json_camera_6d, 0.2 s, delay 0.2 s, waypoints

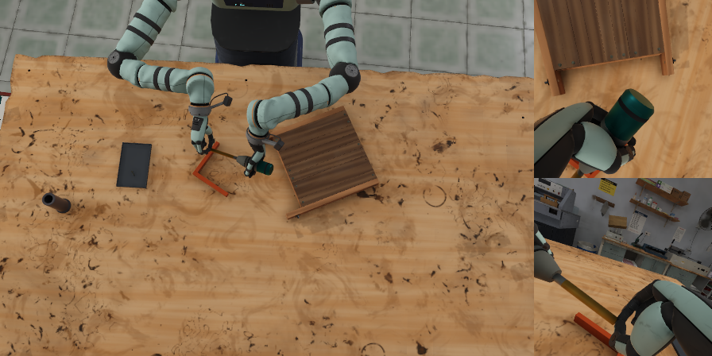R -172 -83 1409, 30 59 75, -47 77 -43, 0, tips 14 33 90, 16 44 92, 6 36 58. L -54 -13 1360, -45 88 17, -25 6 -97, 0, tips 12 -35 102, 19 -44 103, 4 -38 100. Base. Camera 1466, 1 -25 -97
{"right": {"position": [-0.172, -0.083, 1.409], "rotation": [0.829, 0.229, -0.510, -0.474, 0.771, -0.425], "gripper": 0.000, "thumb": [0.014, 0.033, 0.090], "index": [0.016, 0.044, 0.092], "middle": [0.006, 0.036, 0.058]}, "left": {"position": [-0.054, -0.013, 1.360], "rotation": [0.860, 0.474, -0.189, -0.246, 0.060, -0.967], "gripper": 0.000, "thumb": [0.012, -0.035, 0.102], "index": [0.019, -0.044, 0.103], "middle": [0.004, -0.038, 0.100]}, "base": [0.000, 0.000, 0.000]}

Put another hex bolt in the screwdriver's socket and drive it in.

{"right": {"position": [-0.186, -0.088, 1.414], "rotation": [0.761, 0.123, -0.636, -0.477, 0.772, -0.421], "gripper": 0.000, "thumb": [0.015, 0.035, 0.089], "index": [0.016, 0.042, 0.091], "middle": [0.006, 0.036, 0.060]}, "left": {"position": [-0.054, -0.013, 1.360], "rotation": [0.859, 0.475, -0.190, -0.249, 0.063, -0.966], "gripper": 0.000, "thumb": [0.007, -0.051, 0.095], "index": [0.018, -0.036, 0.100], "middle": [0.003, -0.026, 0.090]}, "base": [0.000, 0.000, 0.001]}
